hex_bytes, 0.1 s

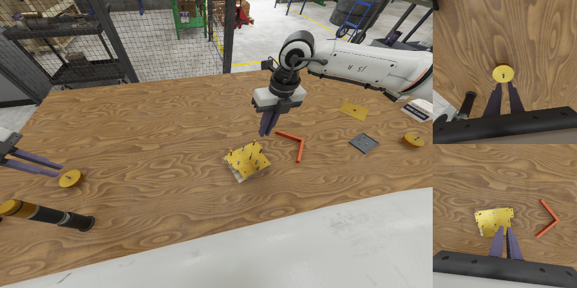R 169 395 341, 0 100 0, 98 0 20, 9. L -562 470 228, 40 92 4, -9 0 100, 18. Base. Head -12 54. Camera 563, 0 81 59, 100 0 0

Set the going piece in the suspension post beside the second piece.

800800800800800800ECC8088018208197FB841DCC800800800800800
